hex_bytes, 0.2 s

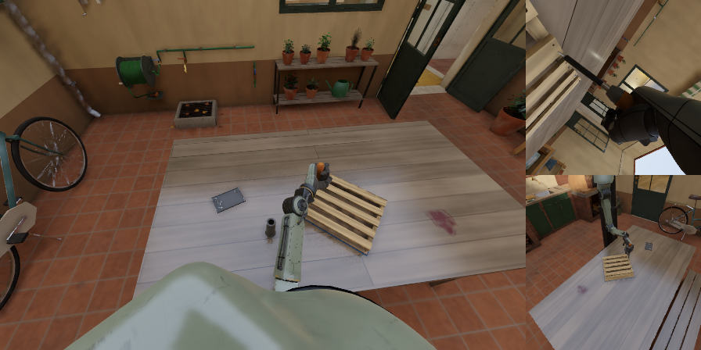R 302 631 535, 97 3 26, -26 5 96, 0, tips 44 76 123, 27 49 77, 7 48 77, -14 45 71. Base. Head 50 50. Camera 845, 0 77 64, 100 0 0

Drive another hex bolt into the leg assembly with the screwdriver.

7FD7FC7E1800800800FFF80080080080080080080080080080280C800800800800800800
